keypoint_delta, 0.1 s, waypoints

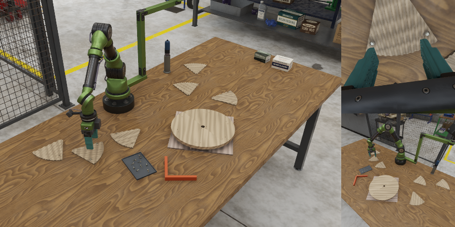R -330 1008 1240, 0 100 0, 8 0 100, 68. Camera 1079, 1 57 82, 100 -2 0

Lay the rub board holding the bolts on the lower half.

R500503500500500500500500500
